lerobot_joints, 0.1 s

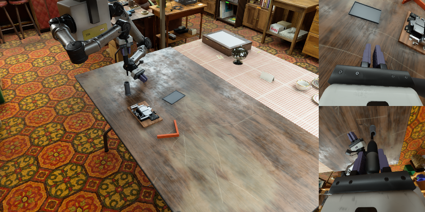R joints 85 21 -78 112 91 -100 -73, 420 -16 357, -3 1 -100, -27 -96 0, 32. L joints 16 33 -66 116 -34 -76 -99, 431 127 83, 89 8 -45, 9 -100 0, 10. Torso joints 718. Base. Camera 1611 -962 1083, -54 57 -62, 74 68 -2
{"right_j1.pos": 84.9, "right_j2.pos": 20.6, "right_j3.pos": -78.5, "right_j4.pos": 112.0, "right_j5.pos": 91.2, "right_j6.pos": -100.3, "right_j7.pos": -72.7, "right_grip.pos": 34, "left_j1.pos": 16.5, "left_j2.pos": 32.6, "left_j3.pos": -66.4, "left_j4.pos": 115.6, "left_j5.pos": -33.8, "left_j6.pos": -75.9, "left_j7.pos": -98.8, "left_grip.pos": 10, "t1.pos": 717.9, "forward.pos": 0.0, "left.pos": 0.0, "turn_left.pos": 0.0}

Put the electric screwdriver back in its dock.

{"right_j1.pos": 85.1, "right_j2.pos": 20.6, "right_j3.pos": -78.3, "right_j4.pos": 111.7, "right_j5.pos": 91.3, "right_j6.pos": -100.3, "right_j7.pos": -73.0, "right_grip.pos": 0, "left_j1.pos": 16.7, "left_j2.pos": 32.5, "left_j3.pos": -66.3, "left_j4.pos": 115.4, "left_j5.pos": -33.7, "left_j6.pos": -75.8, "left_j7.pos": -98.8, "left_grip.pos": 10, "t1.pos": 718.0, "forward.pos": -29.9, "left.pos": 7.2, "turn_left.pos": 0.0}
